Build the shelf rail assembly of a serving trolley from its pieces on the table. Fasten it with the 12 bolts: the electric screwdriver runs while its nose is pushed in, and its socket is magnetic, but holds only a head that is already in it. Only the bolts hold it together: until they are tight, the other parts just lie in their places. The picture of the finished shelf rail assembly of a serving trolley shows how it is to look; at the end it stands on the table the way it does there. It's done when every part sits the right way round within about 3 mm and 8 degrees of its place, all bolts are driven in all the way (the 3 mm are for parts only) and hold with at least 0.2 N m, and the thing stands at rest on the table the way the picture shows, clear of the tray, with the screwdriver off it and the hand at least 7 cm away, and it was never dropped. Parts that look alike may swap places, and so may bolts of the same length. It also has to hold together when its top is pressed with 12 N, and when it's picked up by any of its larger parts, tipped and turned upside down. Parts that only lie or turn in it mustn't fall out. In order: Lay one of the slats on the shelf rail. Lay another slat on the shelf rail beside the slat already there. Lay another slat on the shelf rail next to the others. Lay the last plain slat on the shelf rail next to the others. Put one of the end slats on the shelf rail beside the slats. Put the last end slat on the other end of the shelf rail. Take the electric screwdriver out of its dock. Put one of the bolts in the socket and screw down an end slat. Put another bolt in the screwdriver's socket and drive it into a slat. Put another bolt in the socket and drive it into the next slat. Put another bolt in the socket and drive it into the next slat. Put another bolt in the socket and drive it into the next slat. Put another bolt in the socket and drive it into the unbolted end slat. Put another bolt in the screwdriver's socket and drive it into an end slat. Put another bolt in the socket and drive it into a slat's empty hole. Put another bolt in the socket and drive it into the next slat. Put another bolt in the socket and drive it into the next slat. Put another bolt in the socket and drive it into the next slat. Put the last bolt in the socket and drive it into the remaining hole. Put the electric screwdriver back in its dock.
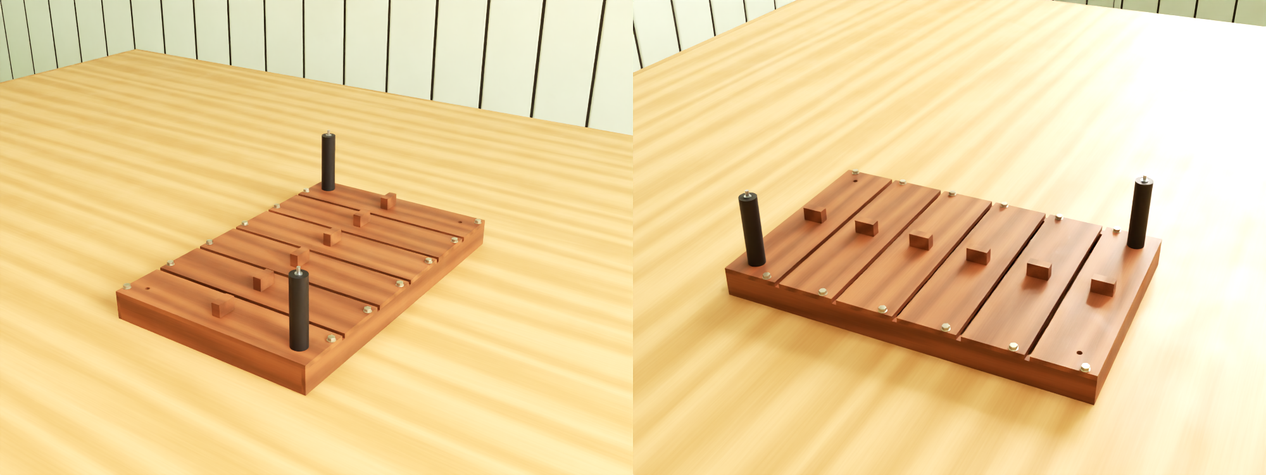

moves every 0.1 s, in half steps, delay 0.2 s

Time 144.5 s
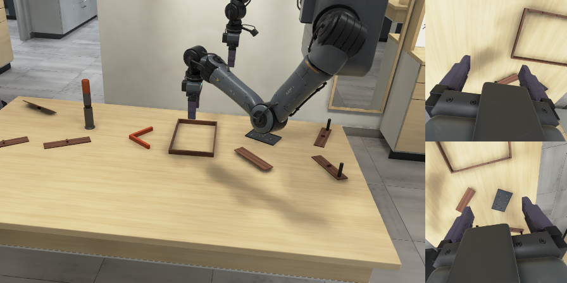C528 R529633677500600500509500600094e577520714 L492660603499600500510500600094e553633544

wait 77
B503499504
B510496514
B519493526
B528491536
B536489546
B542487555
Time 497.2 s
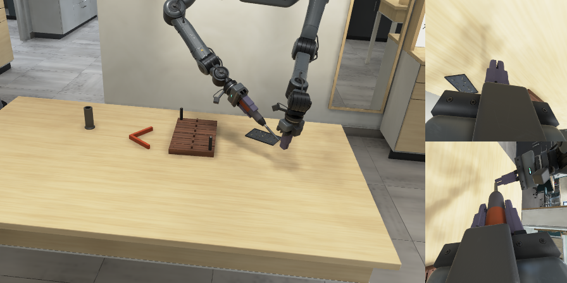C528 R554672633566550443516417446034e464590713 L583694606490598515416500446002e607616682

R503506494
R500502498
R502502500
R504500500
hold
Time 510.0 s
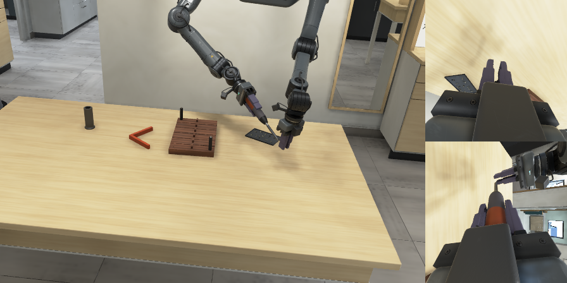C528 R559674643549543424510411456034e468600720 L583694606491598515416500446012e607616682

R427474496518500512500 L497502563488530503500
R411470494524500513500e433426496 L496506583486538504500
R402468485526500515500 L493508593482544504500
R395470480528500519500 L493512599482546504500
R393474482528500519500 L496516601482546502500
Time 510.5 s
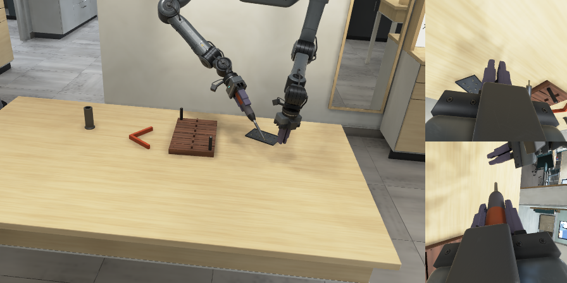C528 R544668642545557431518419444034e456587720 L583695620491599508406494467008e610623701

R397478478528500519500e474430485 L495524597480546500500
R397484478528500519500 L495530597480546500500
R398488474528500519500 L493536595482546498500
R398496476530500519500 L491544596481546496500
R400502469530500519500e523460455 L494546587483542496500
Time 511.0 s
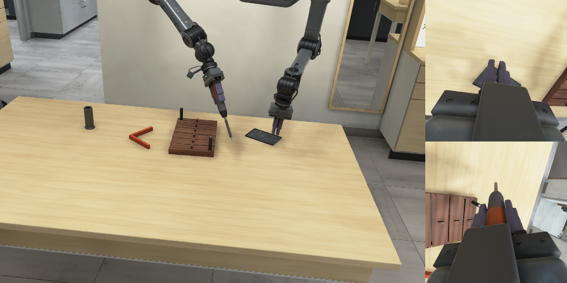C528 R515662636532581451531442425034e446568717 L581700647490599493401491512008e625625730

R399506465528502519500 L497544577486536498500
R401510465529502521500 L497534557490526497500
R404516473529500521500 L498522536494516497500
R417518479526500517500 L500512516496510498500
R431518492524500515500 L500504504
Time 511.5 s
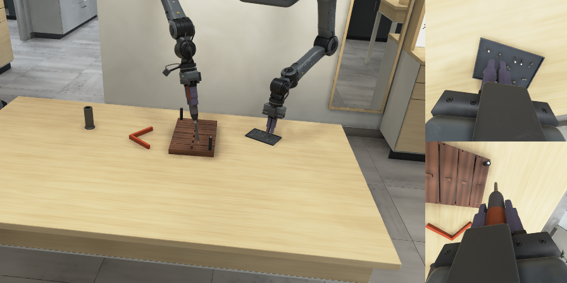C528 R488663629516596477538472412034e453559705 L579712670489598483412499548008e646622735

R450516504518500514500 L500500502
R465514512514500513500
R476512515511500509500
R487506512507500505500
R493502505
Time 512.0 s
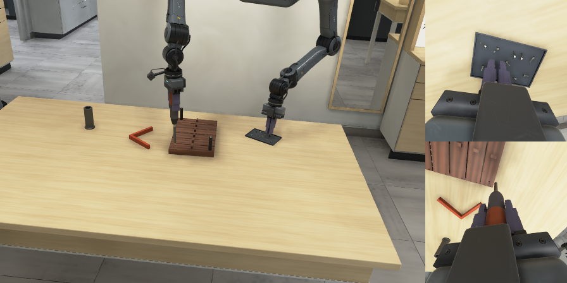C528 R471668627503600497540496409034e468561694 L579713672489598481414500552008e648621735

hold
hold
R500496498502500500500
hold
hold
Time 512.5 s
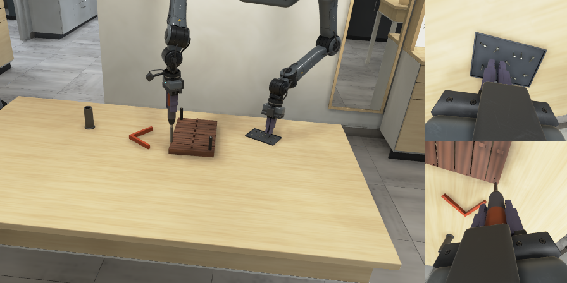C528 R469669629500600500540500409034e470562693 L579713672489598481414500551008e647621735

hold
R500498500
hold
hold
hold
hold
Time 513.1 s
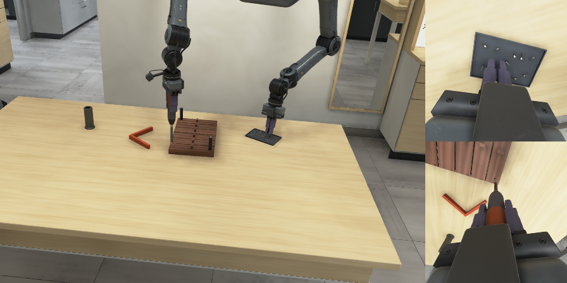C528 R469669629500600501540501409034e471562692 L579713672489598481414500551008e647621735

hold
hold
hold
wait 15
R498502500
R496506498
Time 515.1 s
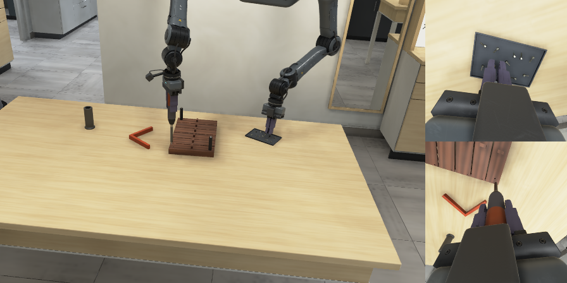C528 R469669629500600501540501409034e471562692 L579713672489598481414500551008e647621735

R494508499
R492510497
R492514499
R494512499
R498508498
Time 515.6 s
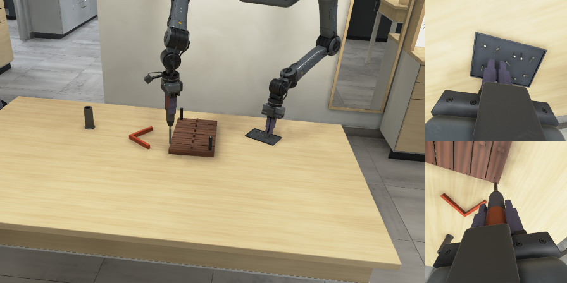C528 R468672629500600501540501409034e473564692 L579713672489598481414500551008e647621735

R500504498
R500506500
hold
hold
hold
